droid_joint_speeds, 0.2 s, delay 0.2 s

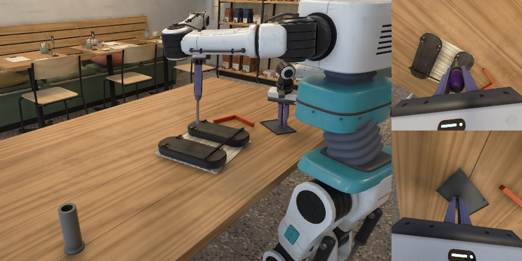R joints 42 31 -66 106 40 -103 126, 409 -176 17, 10 -20 -97, 90 44 0, 7. L joints 83 37 -79 87 84 -97 -71, 520 205 205, 0 1 -100, 87 -50 0, 32. Torso joints 391. Base. Camera -483 880 565, 76 -51 -40, -55 -83 0

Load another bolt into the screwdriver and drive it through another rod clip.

[0.00, 0.00, 0.00, 0.00, 0.00, 0.00, 0.00, 1.00, 0.00, 0.00, 0.00, 0.00, 0.00, 0.00, 0.00, 1.00, 0.000, 0.000, 0.000, 0.00]
